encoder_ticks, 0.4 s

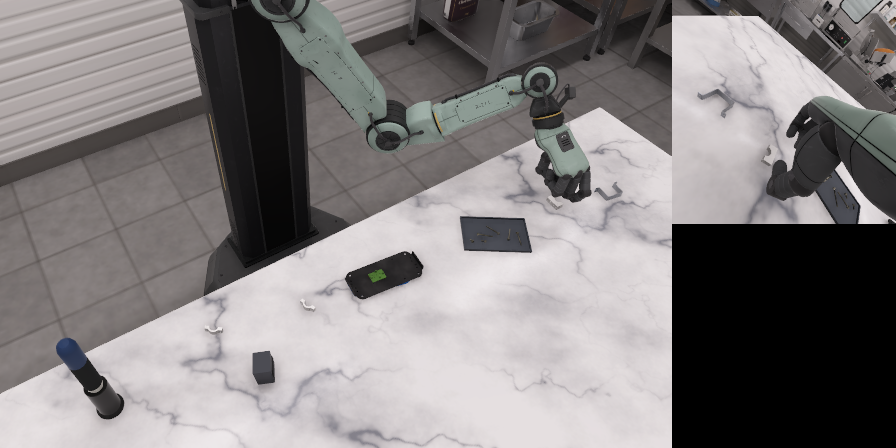R joints -55 28 93 -33 -97 48, 517 451 47, 3 0 -100, 100 -7 3, 29, tips 22 23 129, 22 90 130, 8 53 90, -13 48 80. Torso joints 517. Camera 1016 -461 996, -55 34 -76, 53 85 0
1421,2367,3105,1676,940,2592,29,22,23,129,22,90,130,8,53,90,-13,48,80,517

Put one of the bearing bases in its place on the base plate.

1423,2351,3074,1677,978,2620,29,22,23,129,22,90,130,8,53,90,-13,48,80,517
